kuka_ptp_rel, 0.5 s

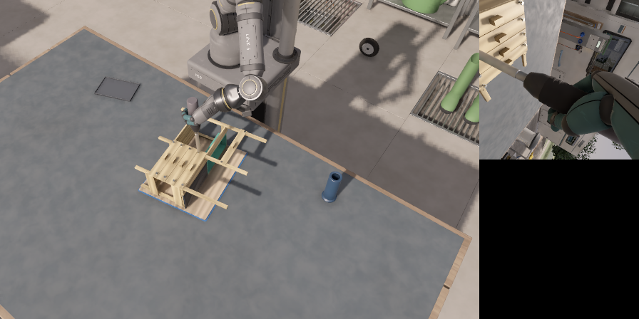R joints -61 23 -15 107 -59 75 54, 420 135 270, -5 -86 -52, 100 -2 -7, 0, tips 13 41 103, 17 46 103, 4 36 104. Torso joints 571. Base. Camera 972 724 1138, -48 -35 -81, -60 80 1

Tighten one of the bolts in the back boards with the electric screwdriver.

PTP_REL {A1 0.01, A2 0.85, A3 0.12, A4 -0.03, A5 0.05, A6 -0.37, A7 0.71}
GRIP(0.1)
SET_middle({middle_x 0.3, middle_y -2.2, middle_z -0.4})
